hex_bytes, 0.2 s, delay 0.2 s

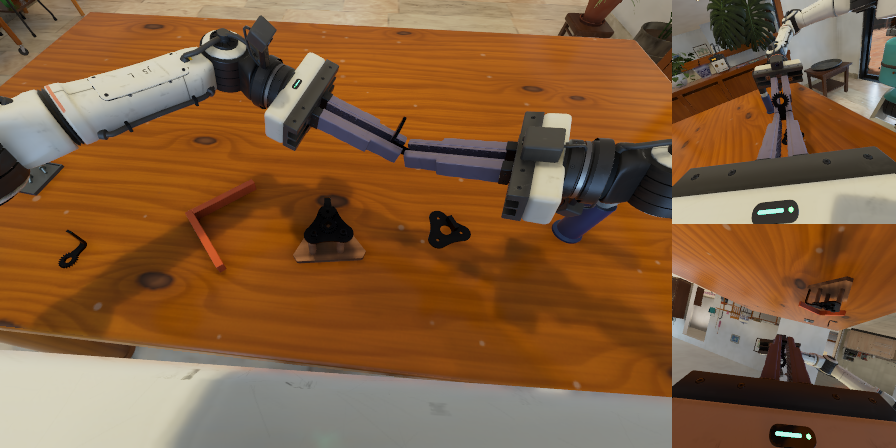R 109 295 307, -87 27 41, -40 12 -91, 10. L 80 295 320, 89 26 -37, -41 14 -90, 10. Base. Head 4 57. Camera 455, 0 84 55, 100 0 0

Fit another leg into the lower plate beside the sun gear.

800800800800800800C798017F97FD800800800FFF800800800800800
